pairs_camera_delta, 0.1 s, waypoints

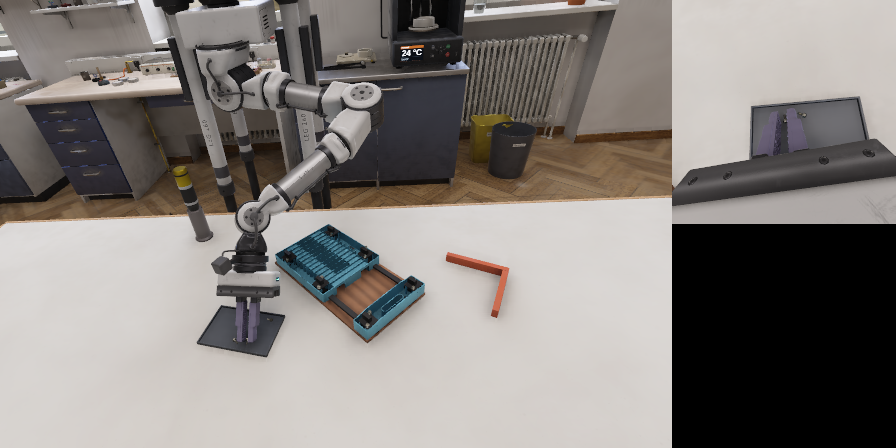R -170 211 683, -2 99 -10, -99 -1 15, 10. Base. Camera 573, -8 -81 -58

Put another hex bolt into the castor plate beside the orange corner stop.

position x=+0 y=-1 z=-1 rotation rx=+0.6 ry=-0.6 rz=-0.2 grip=-10 | base forward=+0 left=+0 turn_left=+0.0
